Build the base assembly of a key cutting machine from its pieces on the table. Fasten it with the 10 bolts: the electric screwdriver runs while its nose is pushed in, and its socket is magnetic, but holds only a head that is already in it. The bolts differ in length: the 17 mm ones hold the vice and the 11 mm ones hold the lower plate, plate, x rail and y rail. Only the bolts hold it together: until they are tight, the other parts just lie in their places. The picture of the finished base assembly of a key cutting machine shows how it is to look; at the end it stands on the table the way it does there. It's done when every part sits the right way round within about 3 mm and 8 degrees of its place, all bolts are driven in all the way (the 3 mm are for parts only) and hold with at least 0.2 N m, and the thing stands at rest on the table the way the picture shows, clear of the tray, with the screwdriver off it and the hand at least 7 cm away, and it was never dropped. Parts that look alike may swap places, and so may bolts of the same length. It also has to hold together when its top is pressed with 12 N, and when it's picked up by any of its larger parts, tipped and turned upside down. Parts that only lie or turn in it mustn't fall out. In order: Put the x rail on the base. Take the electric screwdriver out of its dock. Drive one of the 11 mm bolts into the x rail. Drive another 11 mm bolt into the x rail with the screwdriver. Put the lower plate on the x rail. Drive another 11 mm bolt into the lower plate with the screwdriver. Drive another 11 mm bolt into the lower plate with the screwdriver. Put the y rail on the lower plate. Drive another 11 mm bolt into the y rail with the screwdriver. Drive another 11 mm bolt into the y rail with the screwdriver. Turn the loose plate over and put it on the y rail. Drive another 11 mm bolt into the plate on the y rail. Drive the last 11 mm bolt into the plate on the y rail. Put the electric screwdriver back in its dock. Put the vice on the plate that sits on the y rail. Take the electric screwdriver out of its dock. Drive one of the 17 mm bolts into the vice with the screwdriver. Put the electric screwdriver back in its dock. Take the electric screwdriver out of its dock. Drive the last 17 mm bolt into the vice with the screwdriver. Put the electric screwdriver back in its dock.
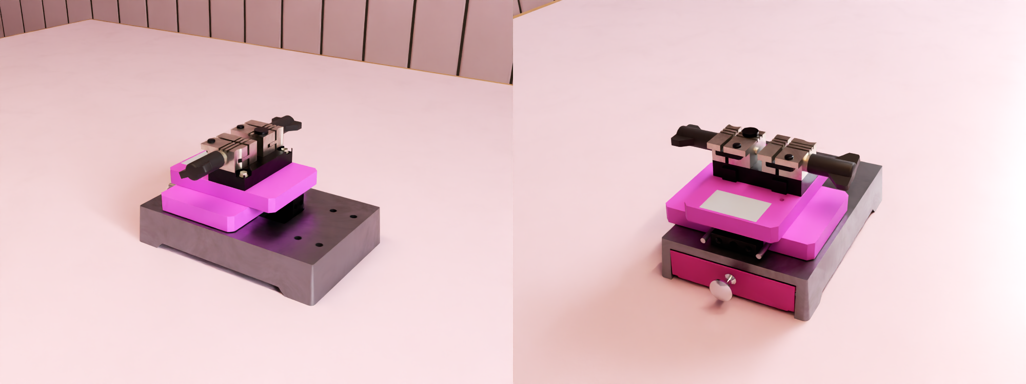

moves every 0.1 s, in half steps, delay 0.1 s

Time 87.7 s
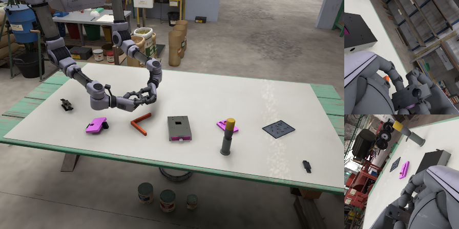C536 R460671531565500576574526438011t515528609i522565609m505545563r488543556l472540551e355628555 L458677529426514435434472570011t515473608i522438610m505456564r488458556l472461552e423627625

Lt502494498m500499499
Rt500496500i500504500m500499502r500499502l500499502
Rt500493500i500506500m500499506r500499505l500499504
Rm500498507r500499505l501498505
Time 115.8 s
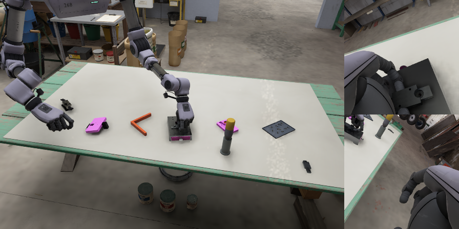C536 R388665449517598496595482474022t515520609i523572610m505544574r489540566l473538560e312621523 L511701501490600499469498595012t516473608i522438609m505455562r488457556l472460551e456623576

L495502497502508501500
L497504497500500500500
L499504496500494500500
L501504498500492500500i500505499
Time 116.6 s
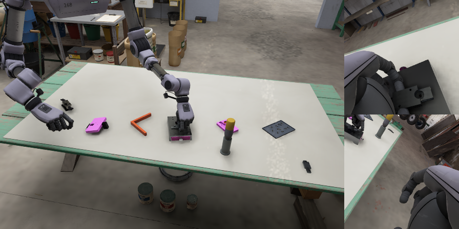C536 R388665449517598496595482474022t515520609i523572610m505544574r489540566l473538560e312621523 L512701500490599499470498595012t515473608i522438609m505455562r488457556l472460551e457623576

L499502506502508500500
L497502505500502500500t501494497
L494504501500494500500
L494504499500490500500
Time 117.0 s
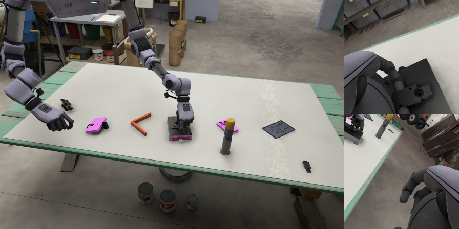C536 R388665449517598496595482474022t515520609i523572610m505544574r489540566l473538560e312621523 L511701501490600500473498596012t516473608i522437610m505455562r488457556l472460551e458623576

L495504497500492502500
L499504494502500501500
L501504494502506500500
L503502497500508500500t501494498
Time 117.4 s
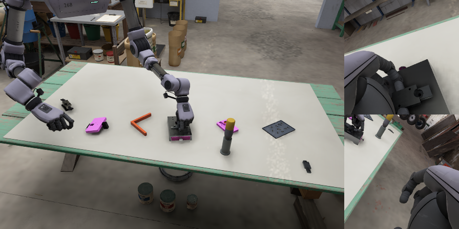C536 R388665449517598496595482474022t515520609i523572610m505544574r489540566l473538560e312621523 L511701500490599500470497595011t516473608i522438609m505455562r488457556l472460551e457623576

L504502501500508500500
L503502503500502500500
L499502504500496500500
hold
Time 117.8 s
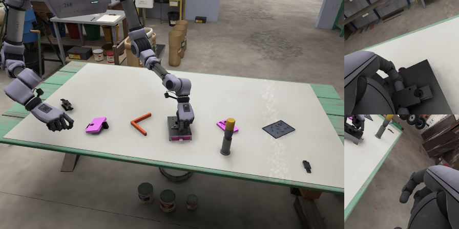C536 R388665449517598496595482474022t515520609i523572610m505544574r489540566l473538560e312621523 L512701500490599500473497596011t515473608i522437610m505455562r488457556l472460551e458622575

hold
L499504502502498500500
hold
hold
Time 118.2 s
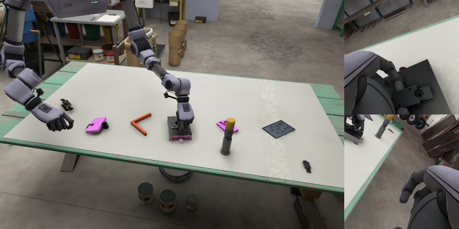C536 R388665449517598496595482474022t515520609i523572610m505544574r489540566l473538560e312621523 L512701500490600500471497596011t515473608i522437610m505455562r488457556l472460551e457623576

hold
hold
hold
hold
Li499507498
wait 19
Li499507497
hold
hold
hold
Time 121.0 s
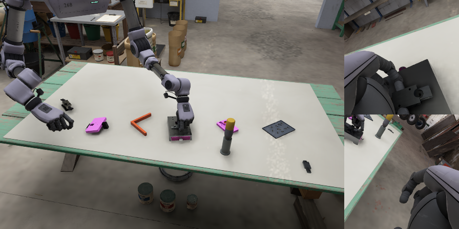C536 R388665449517598496595482474022t515520609i523572610m505544574r489540566l473538560e312621523 L512701500490600500471497596011t515473608i522438609m505455562r488457556l472460551e457623576

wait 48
Lt501495498
hold
hold
hold
hold
hold
hold
hold
hold
hold
hold
hold
hold
L499502502
L499502504
hold
hold
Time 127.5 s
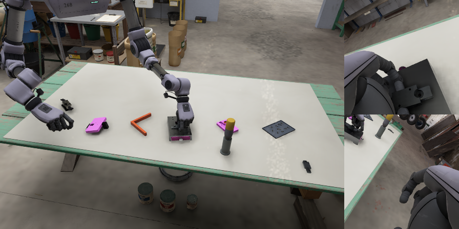C536 R388665449517598496595482474022t515520609i523572610m505544574r489540566l473538560e312621523 L511701500490600500471497596011t515473608i522438609m505455562r488457556l472460551e457623576

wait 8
Lt501496499i499505498
Lt500499500i500502500
Lt500501500i500499500
hold
Lt500501499i500499500
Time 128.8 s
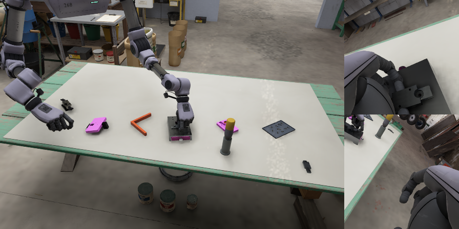C536 R388665449517598496595482474022t515520609i523572610m505544574r489540566l473538560e312621523 L511701500490600500471497596013t515474609i522437609m505455562r488457556l472460551e457623576

Li500499500
Lt500504500i500496501
Lt500508501i501490501m500501504r500501503l500501503
Lt500507500i501489501m500502507r500502506l500501504
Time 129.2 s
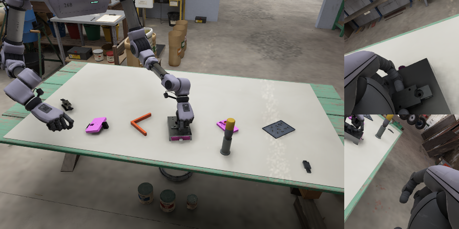C536 R388665449517598496595482474022t515520609i523572610m505544574r489540566l473538560e312621523 L511701501490600500471497596015t515476608i522436609m505455562r488457556l472460551e457623576

Lt500502500i501489501m500501508r500502508l500501505
Li501492501m500500506l500501505
Lt501497500m500500505r500501504l500501504
Lm500500503l500501503
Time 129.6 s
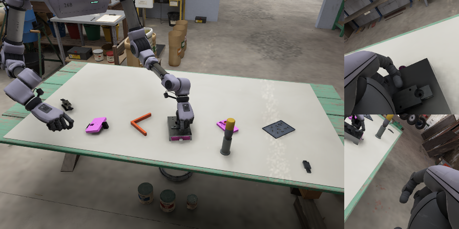C536 R388665449517598496595482474022t515520609i523572610m505544574r489540566l473538560e312621523 L511701501490600500471497596025t515481608i523426609m505457571r489460563l473461556e457623576

Li500498501m500500502r500500502
L498498499i500499502
L498492499i500500502
L500484500
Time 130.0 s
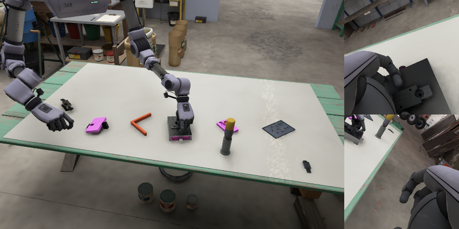C536 R388665449517598496595482474022t515520609i523572610m505544574r489540566l473538560e312621523 L511701501490600500471497596024t516479608i524424609m505457574r489460566l473462559e457623576

L502472500i500503500
L501464498i500503499
L500462498i500503499
L500466500
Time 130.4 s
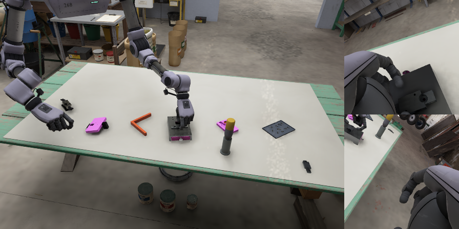C536 R388665449517598496595482474022t515520609i523572610m505544574r489540566l473538560e312621523 L511696500490600500471497596023t516479608i523426610m505457574r489460566l473462559e456624578

L500474502
L502482500
hold
hold
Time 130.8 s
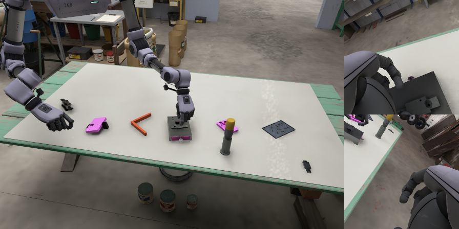C536 R388665449517598496595482474022t515520609i523572610m505544574r489540566l473538560e312621523 L511690501490600500471497596022t516479608i523428610m505457574r489460566l473462559e455624579

L500500500
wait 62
L498506500500500498500
L499514502499498494500
L499524502500498492500
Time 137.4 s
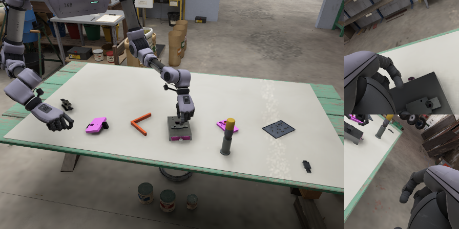C536 R388665449517598496595482474022t515520609i523572610m505544574r489540566l473538560e312621523 L512690500491600500471497596022t516479608i523428610m505457574r489460566l473462559e455624579

L499530502500498490500
L499532502500498490500
L497532505500498492500
L498526500
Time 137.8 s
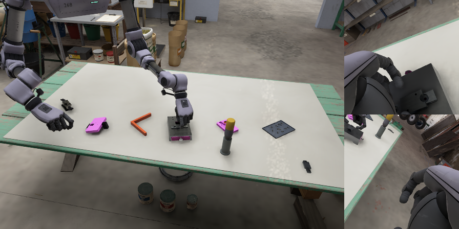C536 R388665449517598496595482474022t515520609i523572610m505544574r489540566l473538560e312621523 L511697501498600500469499595022t516479608i523428610m505457574r489460566l473462559e452625579

L500520498
L501512498
L500508500
hold
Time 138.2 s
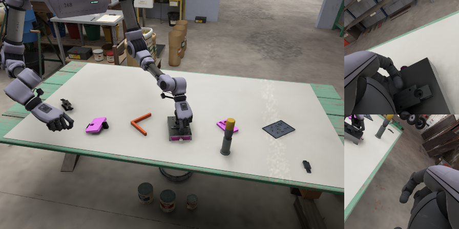C536 R388665449517598496595482474022t515520609i523572610m505544574r489540566l473538560e312621523 L511701501499600500469500595022t516479608i523428610m505457574r489460566l473462559e452624578

L500500500
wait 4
Li500501500
Lt500496500i500505500
hold
Lt500499500i500502500
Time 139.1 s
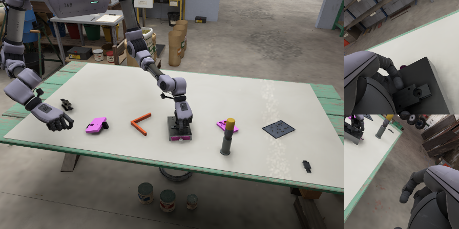C536 R388665449517598496595482474022t515520609i523572610m505544574r489540566l473538560e312621523 L511701501499600500469500595019t516477608i523430610m505457574r489460566l473462559e452624578

Lt500497499i500503498m500500498r500500498l500500499
Lt500494498i500505497m500500497r500500497l500500497
L500502500m500500497r500500497
Lt500495499i500504499m500500497r500500497
L500502500i500503500m500500497r500500497l500500498
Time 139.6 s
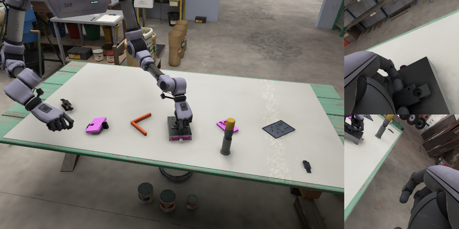C536 R388665449517598496595482474022t515520609i523572610m505544574r489540566l473538560e312621523 L511701501499600500469500595012t516472607i523435607m505457571r489460563l473462557e452624578

L500502500t500498500m500500497l500500498
Lt500499500i500502500m500500497r500500497l500500498
Lt500500501i500501500m500500497l500499498
Lt501499500m500499498r500499498
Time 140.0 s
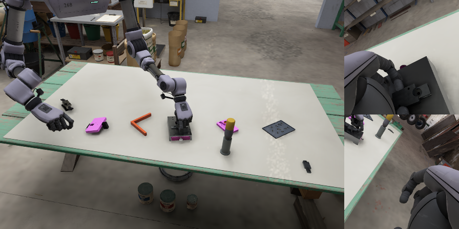C536 R388665449517598496595482474022t515520609i523572610m505544574r489540566l473538560e312621523 L511701501499600500469500595011t515472607i523435608m505456568r489460560l473462554e452624578

Lt501496499i500503499
Lt501495498i500504499m500499498r500499499l500499499
Lt501494498i500506499r500499498
Lm500500498l500499498
Lr500499498
Lt501494499m500500499l500499499
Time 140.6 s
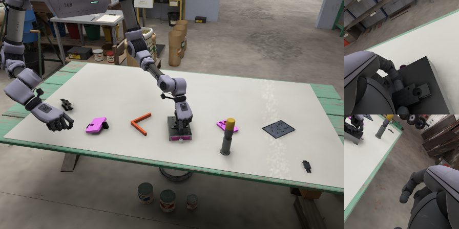C536 R388665449517598496595482474022t515520609i523572610m505544574r489540566l473538560e312621523 L511701501499600500469500595011t516472607i522436609m505455564r488458557l472460552e453624577

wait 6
L500500500
L500496498
L500490498500500498500
L500486498
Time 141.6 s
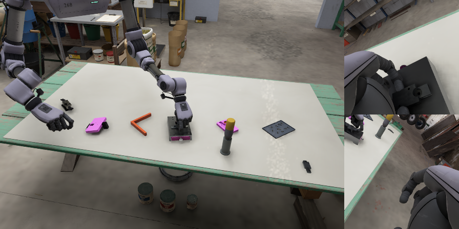C536 R388665449517598496595482474022t515520609i523572610m505544574r489540566l473538560e312621523 L511701501499600500469500595011t516472608i522436609m505455563r488457556l472460551e452624578

L500484500
L500484500500498500500
L500490500
hold
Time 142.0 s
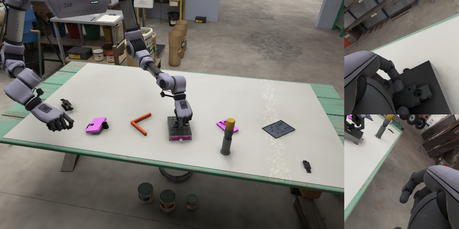C536 R388665449517598496595482474022t515520609i523572610m505544574r489540566l473538560e312621523 L511698501500600500468500595011t516472608i522436609m505455563r488457556l472460551e451625579

L500498500
hold
hold
Li500506497
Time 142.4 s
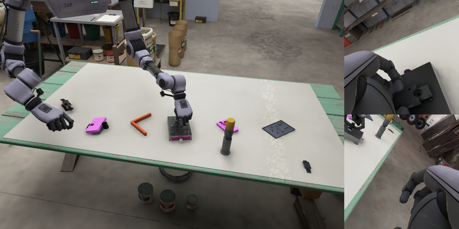C536 R388665449517598496595482474022t515520609i523572610m505544574r489540566l473538560e312621523 L511697501500600500468500595011t516472608i522436609m505455563r488457556l472460551e451625579

hold
hold
hold
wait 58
L500500500500502502500
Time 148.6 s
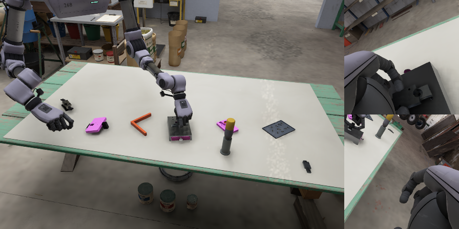C536 R388665449517598496595482474022t515520609i523572610m505544574r489540566l473538560e312621523 L511697501500600500468500595011t516472608i522436609m505455563r488457556l472460551e451625579

L502502500499504504500
L502506500497504507500
L502508500498506509500
L501508498498504509500
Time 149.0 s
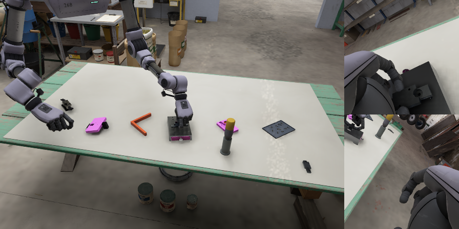C536 R388665449517598496595482474022t515520609i523572610m505544574r489540566l473538560e312621523 L511698501496600499471500596011t516472608i522436609m505455563r488457556l472460551e453624579

L501506498499502504500
L500506500
hold
hold
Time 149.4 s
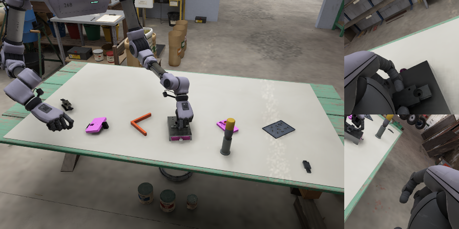C536 R388665449517598496595482474022t515520609i523572610m505544574r489540566l473538560e312621523 L511700501493600498472500596011t516472608i522436609m505455563r488457556l472460551e455624578

hold
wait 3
L500500498
L501502498
L502506500499500502500
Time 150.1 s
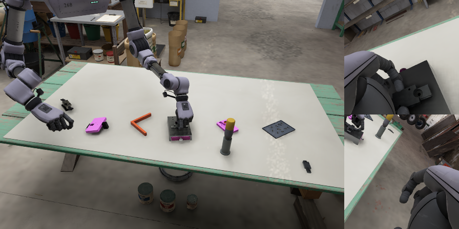C536 R388665449517598496595482474022t515520609i523572610m505544574r489540566l473538560e312621523 L511700500493600498472500596011t516472608i522436609m505455563r488457556l472460551e455624578

L502508501
L500508502
L500506498
L500500500
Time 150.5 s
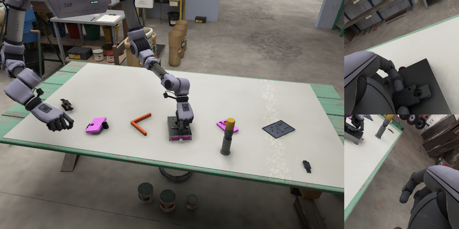C536 R388665449517598496595482474022t515520609i523572610m505544574r489540566l473538560e312621523 L511701500492600498472500596011t516472608i522436609m505455563r488457556l472460551e456623577

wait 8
L498500499
L498502499
L498502499500498500500
L500502498500496500500
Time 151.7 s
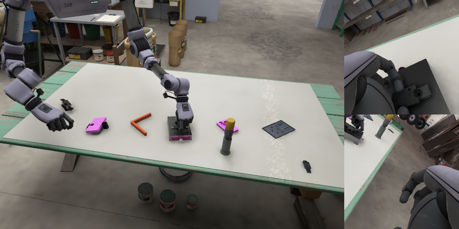C536 R388665449517598496595482474022t515520609i523572610m505544574r489540566l473538560e312621523 L511701500492600498472500596011t515472608i522436608m505455563r488457556l472460551e456623577

L501502498500498500500
L502502500500504500500
L502502500500506500500
L502500501500504500500
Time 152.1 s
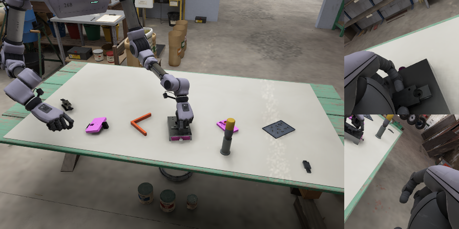C536 R388665449517598496595482474022t515520609i523572610m505544574r489540566l473538560e312621523 L511701500492600498472500596011t516472608i522436608m505455563r488457556l472460551e456623577

L500500502
L499502502500498500500
L499502502500496500500
L498502500500494500500
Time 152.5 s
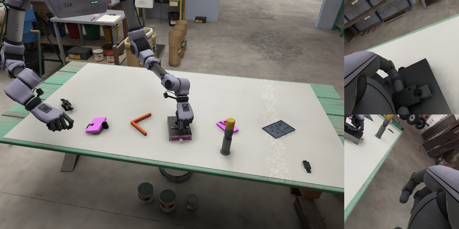C536 R388665449517598496595482474022t515520609i523572610m505544574r489540566l473538560e312621523 L511701500492600498473500596011t516472608i522436608m505455563r488457556l472460551e457623577

L498502500500498500500
L500502500500502500500
hold
L500502500500502500500
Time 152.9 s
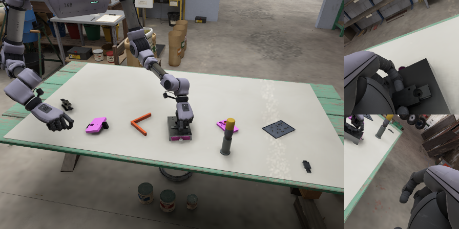C536 R388665449517598496595482474022t515520609i523572610m505544574r489540566l473538560e312621523 L511701500492600498472500596011t516472608i522436608m505455563r488457556l472460551e456623577

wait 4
Lt501497500i500504499
Lt500499500i500501500
Lt500501500i500499500
hold
Lt500501500i500499500
Lt500502500i500499500
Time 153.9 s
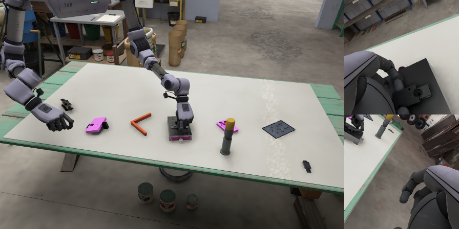C536 R388665449517598496595482474022t515520609i523572610m505544574r489540566l473538560e312621523 L511701500492600498473499596013t516473608i523435609m505455563r488457556l472460551e456623577

Lt500505500i500496500
Lt500508502i501493500m500501504r500502504l500502503
Lt500508502i501492501m500500506r500501505l501502505
Lt500506501i501493501m500500506r500500506l501502506
Li500499501m500500506r500501506l500501505
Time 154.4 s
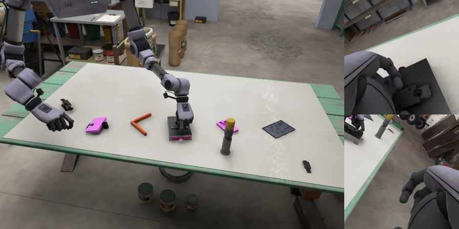C536 R388665449517598496595482474022t515520609i523572610m505544574r489540566l473538560e312621523 L511701500493600498473500596022t516479608i523428609m505456566r488459559l473461554e456623577

L499502502i500499500m500501506r500501506l500501504
L498498500t500496500i500503500m500501504r500501503l500500502
L498490500t500493499i500505499m500500499r500500499l500500499
L498480500t500491498i499507498m500500497r500500497l500500497
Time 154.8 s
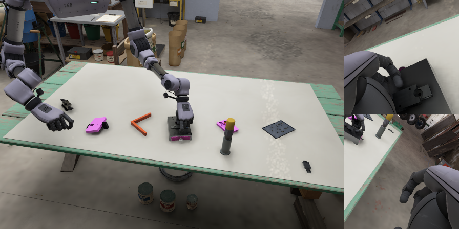C536 R388665449517598496595482474022t515520609i523572610m505544574r489540566l473538560e312621523 L511701500492600498473499596025t516482608i523426609m505457574r489460566l473463559e456623577

L500470500t500501501i500499501m500500501r500500501l500500501
L500464500t500503501l500500502
L500462500
L500468498t500502500
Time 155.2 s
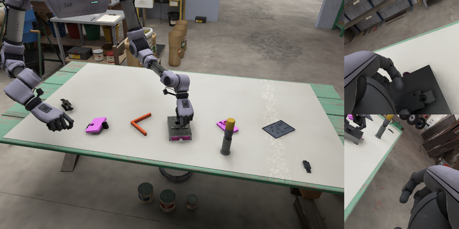C536 R388665449517598496595482474022t515520609i523572610m505544574r489540566l473538560e312621523 L511695500493600498473500596020t516478608i523429609m505457573r489460565l473463559e455624579

L501476498
L502488500
L500494500
hold
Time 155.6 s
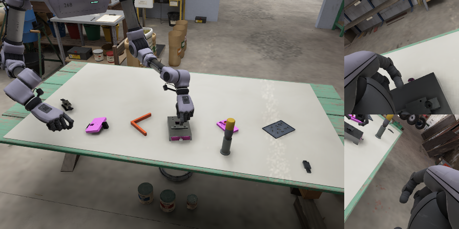C536 R388665449517598496595482474022t515520609i523572610m505544574r489540566l473538560e312621523 L511690500493600498473500596022t516479608i523428610m505457574r489460566l473462560e454624580

hold
hold
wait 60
R500492500
R500482500
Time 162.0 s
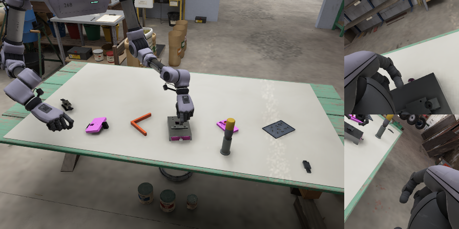C536 R388665449517598496595482474022t515520609i523572610m505544574r489540566l473538560e312621523 L511690500492600498473500596022t516479608i523428610m505457574r489460566l473462560e454624580

R500470500
R500458500
R500458500
R500466500
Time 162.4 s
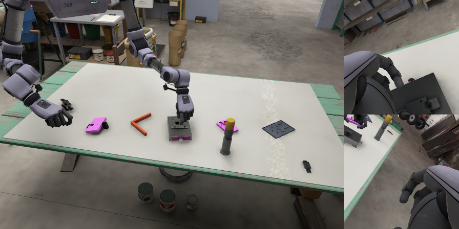C536 R388659449517598496595482474022t515520609i523572610m505544574r489540566l473538560e310620521 L511690500492600498473500596022t516479608i523428610m505457574r489460566l473462560e454624580

R500482500
hold
hold
R500500500
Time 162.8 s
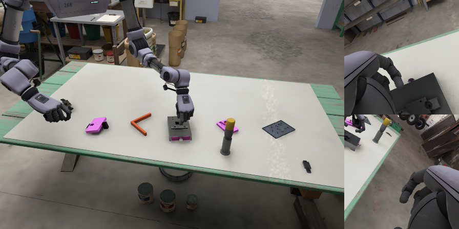C536 R388654449517598496595482474022t515520609i523572610m505544574r489540566l473538560e308619520 L511690500492600498473500596022t516479608i523428610m505457574r489460566l473462560e454624580

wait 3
B502503500
B505508500
L504500501 B508514500
B511520500
B515526500
